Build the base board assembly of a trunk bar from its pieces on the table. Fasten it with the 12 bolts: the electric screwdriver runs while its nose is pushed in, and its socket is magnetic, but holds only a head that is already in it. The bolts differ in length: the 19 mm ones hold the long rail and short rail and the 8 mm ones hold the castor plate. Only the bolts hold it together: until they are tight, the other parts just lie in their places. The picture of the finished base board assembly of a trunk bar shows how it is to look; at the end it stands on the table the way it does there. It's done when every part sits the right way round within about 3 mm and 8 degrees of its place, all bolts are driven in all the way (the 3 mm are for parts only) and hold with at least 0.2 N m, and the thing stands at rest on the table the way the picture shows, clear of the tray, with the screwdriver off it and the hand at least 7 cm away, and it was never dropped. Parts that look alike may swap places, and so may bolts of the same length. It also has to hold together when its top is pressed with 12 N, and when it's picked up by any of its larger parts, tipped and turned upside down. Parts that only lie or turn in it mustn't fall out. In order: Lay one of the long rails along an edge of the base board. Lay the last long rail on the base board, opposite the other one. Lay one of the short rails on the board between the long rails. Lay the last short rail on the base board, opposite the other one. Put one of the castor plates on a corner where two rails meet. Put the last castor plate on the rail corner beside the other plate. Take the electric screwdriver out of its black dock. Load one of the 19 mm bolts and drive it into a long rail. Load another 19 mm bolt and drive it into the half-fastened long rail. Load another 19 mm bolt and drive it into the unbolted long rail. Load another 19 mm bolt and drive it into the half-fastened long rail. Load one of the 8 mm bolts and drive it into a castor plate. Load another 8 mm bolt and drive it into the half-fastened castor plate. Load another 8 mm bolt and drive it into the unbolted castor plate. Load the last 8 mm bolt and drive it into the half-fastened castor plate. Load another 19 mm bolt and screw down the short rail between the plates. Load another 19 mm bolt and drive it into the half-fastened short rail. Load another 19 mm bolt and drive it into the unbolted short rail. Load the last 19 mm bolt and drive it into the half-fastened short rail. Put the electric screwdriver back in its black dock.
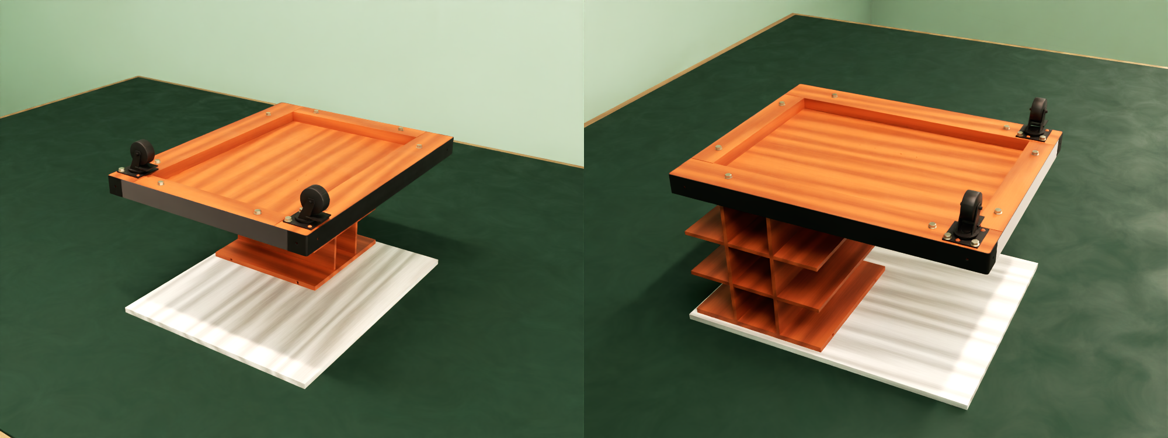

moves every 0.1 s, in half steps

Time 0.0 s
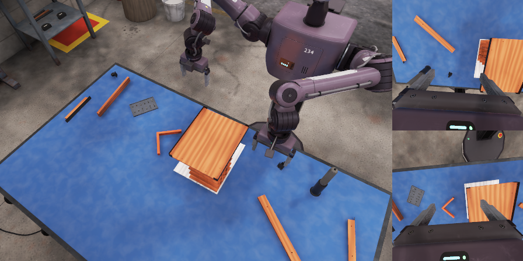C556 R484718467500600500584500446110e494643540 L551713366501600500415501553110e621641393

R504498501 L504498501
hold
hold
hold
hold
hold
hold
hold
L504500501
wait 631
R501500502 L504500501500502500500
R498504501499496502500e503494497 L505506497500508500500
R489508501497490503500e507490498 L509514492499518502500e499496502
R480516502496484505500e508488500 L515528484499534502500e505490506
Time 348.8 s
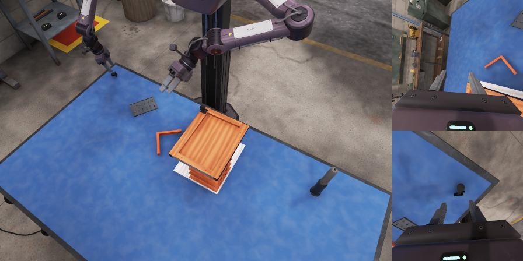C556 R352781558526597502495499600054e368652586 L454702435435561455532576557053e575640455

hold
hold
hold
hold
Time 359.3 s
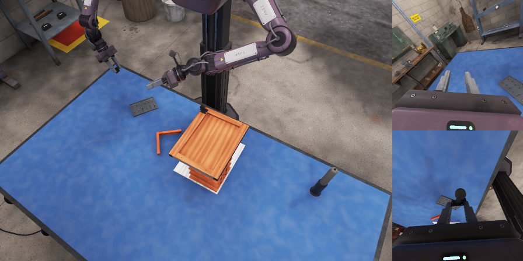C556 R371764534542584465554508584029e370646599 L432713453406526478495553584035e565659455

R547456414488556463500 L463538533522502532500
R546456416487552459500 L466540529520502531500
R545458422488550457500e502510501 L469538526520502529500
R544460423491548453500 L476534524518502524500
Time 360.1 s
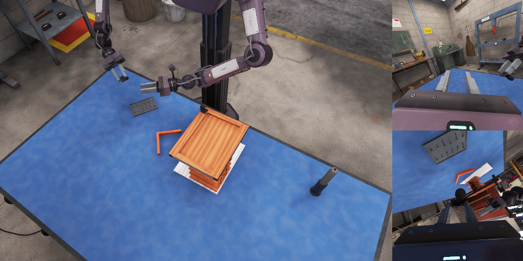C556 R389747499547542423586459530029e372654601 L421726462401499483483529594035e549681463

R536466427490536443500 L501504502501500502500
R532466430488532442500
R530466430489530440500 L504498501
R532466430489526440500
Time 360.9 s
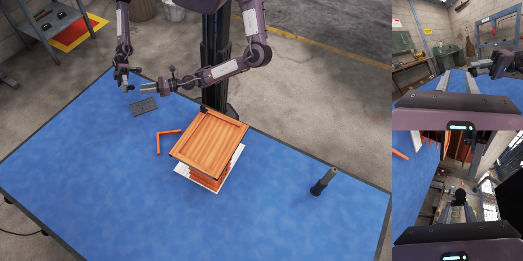C556 R401732467528487405525406521029e389684592 L421726462402498483483529594035e548682464

R524470442484512443500
R520476454487508454500
R513484471490506470500e541528467
R507490485494504484500
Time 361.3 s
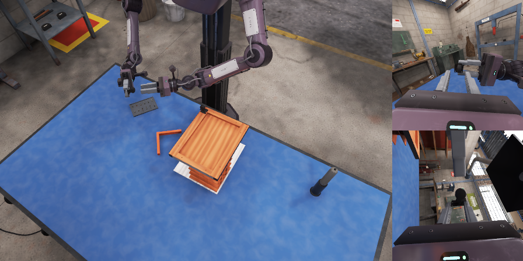C556 R404728458517471406498404529029e401694584 L421726462402498483483529594035e548681464

R504494495498502493500
hold
R501498502
hold
hold
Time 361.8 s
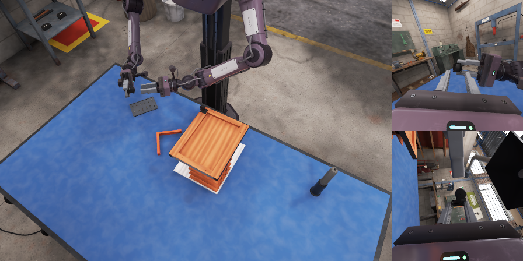C556 R404728458516471406496404529029e402695584 L421726462402498483483529594035e548681464

hold
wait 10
L498498501
L488498498
L476496497
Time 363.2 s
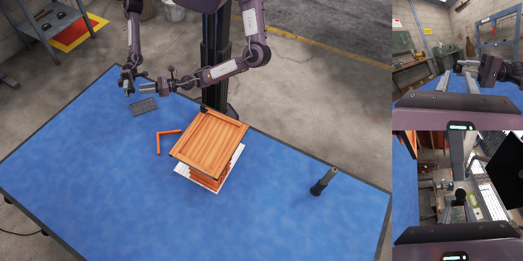C556 R404728458516471406496404529029e402695584 L419726461402498483483529594035e547682464

L466496496501500498500
L462498495
L466498496
L471498498
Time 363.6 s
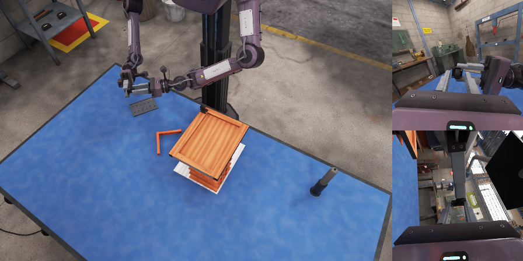C556 R404728458516471406496404529029e402695584 L411726460401499483483529594035e541683464

L480498496
L488496498
L494498500
hold
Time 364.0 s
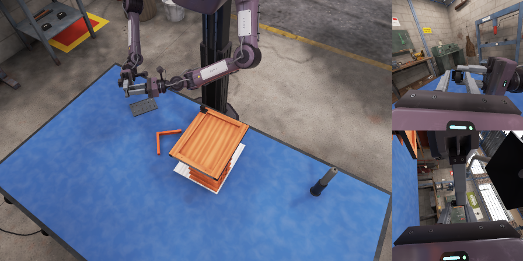C556 R404728458516471406496404529029e402695584 L408726460401499483483529594035e538684465

hold
L502498501500500500465
hold
hold
hold
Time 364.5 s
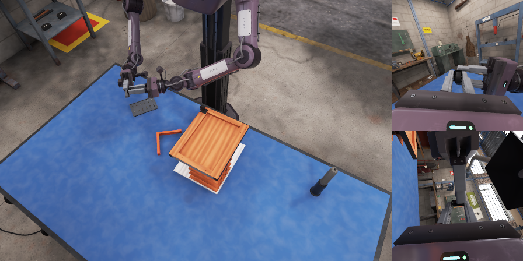C556 R404728458516471406496404529029e402695584 L408726460401499483483529594017e538684465

hold
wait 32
R501498502500500500524
hold
hold
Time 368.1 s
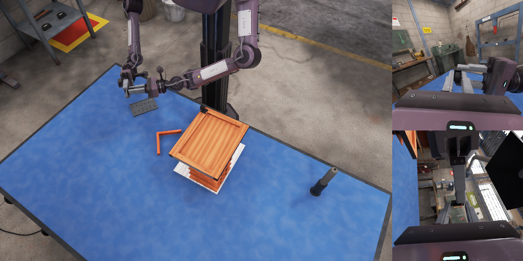C556 R404728458516471406496404529042e402695584 L408726459401499483483529594016e538684465

hold
hold
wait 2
R502500507
R500504513
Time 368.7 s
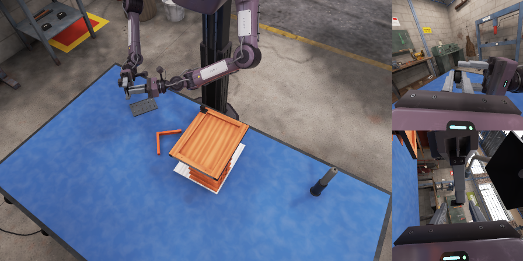C556 R404728458516471406496404529053e402695584 L408726459401499483483529594016e538684465

R499506525
R495510536
R493512544
R494512548
